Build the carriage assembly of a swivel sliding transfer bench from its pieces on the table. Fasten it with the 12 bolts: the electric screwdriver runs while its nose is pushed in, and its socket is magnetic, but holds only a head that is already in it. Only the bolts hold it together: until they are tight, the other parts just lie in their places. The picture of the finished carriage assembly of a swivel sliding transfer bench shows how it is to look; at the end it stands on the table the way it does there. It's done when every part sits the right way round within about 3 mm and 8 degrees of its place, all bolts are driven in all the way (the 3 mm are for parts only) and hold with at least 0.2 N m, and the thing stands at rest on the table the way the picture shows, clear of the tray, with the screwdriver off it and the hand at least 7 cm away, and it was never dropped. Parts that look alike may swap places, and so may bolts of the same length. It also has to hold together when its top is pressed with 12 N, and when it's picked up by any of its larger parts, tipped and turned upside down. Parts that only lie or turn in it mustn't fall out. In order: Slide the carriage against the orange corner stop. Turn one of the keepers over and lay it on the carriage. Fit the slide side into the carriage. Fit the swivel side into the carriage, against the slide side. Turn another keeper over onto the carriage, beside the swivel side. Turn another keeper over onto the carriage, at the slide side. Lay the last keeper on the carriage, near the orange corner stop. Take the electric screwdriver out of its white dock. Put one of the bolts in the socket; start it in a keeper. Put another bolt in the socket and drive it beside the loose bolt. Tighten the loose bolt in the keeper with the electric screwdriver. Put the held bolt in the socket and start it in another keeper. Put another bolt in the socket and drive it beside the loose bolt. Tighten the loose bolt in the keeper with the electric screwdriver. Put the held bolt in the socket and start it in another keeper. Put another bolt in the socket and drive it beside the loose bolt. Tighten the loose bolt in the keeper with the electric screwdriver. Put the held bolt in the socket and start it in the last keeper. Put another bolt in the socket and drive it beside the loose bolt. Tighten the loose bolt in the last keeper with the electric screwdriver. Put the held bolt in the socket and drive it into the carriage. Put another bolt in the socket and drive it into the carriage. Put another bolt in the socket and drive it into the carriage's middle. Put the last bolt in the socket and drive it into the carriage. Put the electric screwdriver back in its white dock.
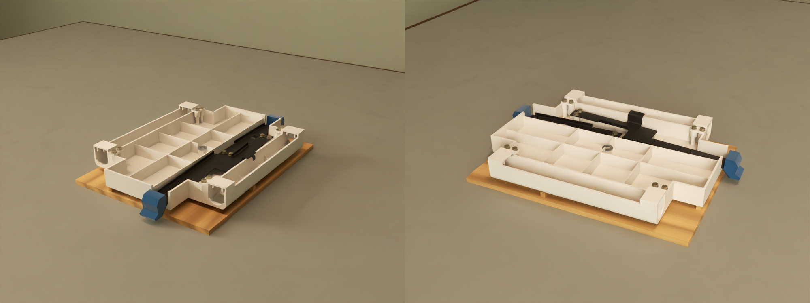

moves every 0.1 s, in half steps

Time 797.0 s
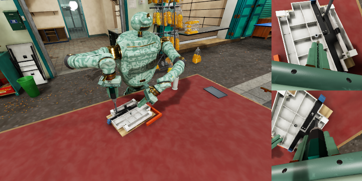C534 R460611394499600501400499507033e397565426 L496634394428568488481498598002e575588461

L487550498
L493538500
L497528499
L502520499
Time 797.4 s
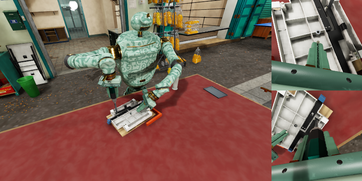C534 R460611394499600501400499507033e397565426 L495642394428568487481498598002e572594462

L502512499
L501514497
hold
hold
